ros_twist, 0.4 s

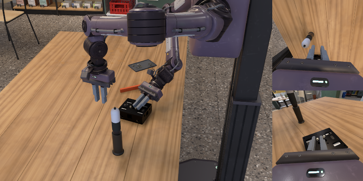R 356 26 60, 55 72 -42, 80 -61 0, 14. L 448 269 252, 0 0 -100, 96 -28 0, 20. Base. Camera 144 1197 896, 15 -83 -53, -99 -17 -3

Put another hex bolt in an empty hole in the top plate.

right_twist: {linear: {x: -0.010, y: -0.010, z: 0.025}, angular: {x: 0.00, y: 0.01, z: 0.00}}
right_gripper: {position: 0.014}
left_twist: {linear: {x: 0.000, y: 0.000, z: 0.000}, angular: {x: 0.00, y: 0.00, z: 0.00}}
left_gripper: {position: 0.020}
cmd_vel: {linear: {x: 0.000, y: 0.000}, angular: {z: 0.000}}
